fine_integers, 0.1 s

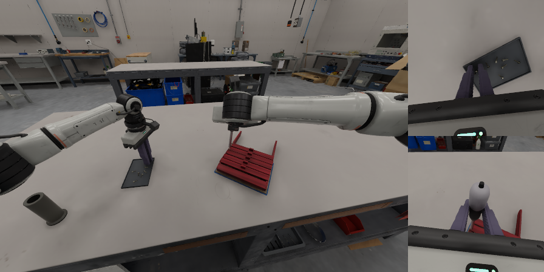R 648 -97 182, 81 -15 -56, -17 -98 1, 30. L 578 264 18, 0 0 -100, -98 19 0, 12. Base. Camera 158 3 449, 82 3 -57, 4 -100 0
64786,-9730,18242,26920,-2305,14245,2958,57763,26378,1765,-20031,24194,0,1242,0,0,0

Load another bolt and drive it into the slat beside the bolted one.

64898,-9678,18043,26928,-2314,14237,1954,57773,26386,1438,-20029,24189,6,842,-2,10,5
